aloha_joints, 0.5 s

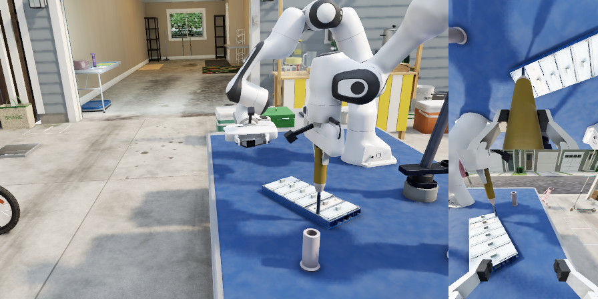R joints -9 23 6 131 80 76 -153, 540 -201 917, 0 97 -25, 100 0 -1, 80. L joints 20 -13 17 153 5 39 37, 390 122 967, 1 0 -100, 8 -100 0, 35. Camera 710 1047 1322, -5 -94 -33, -100 6 -3
[0.350, -0.224, 0.288, 2.677, 0.091, 0.683, 0.637, 0.43, -0.158, 0.399, 0.109, 2.291, 1.391, 1.333, -2.669, 1.00]

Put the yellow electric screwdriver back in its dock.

[0.358, -0.321, 0.272, 2.645, 0.112, 0.804, 0.613, 0.31, -0.158, 0.399, 0.109, 2.291, 1.391, 1.333, -2.669, 1.00]
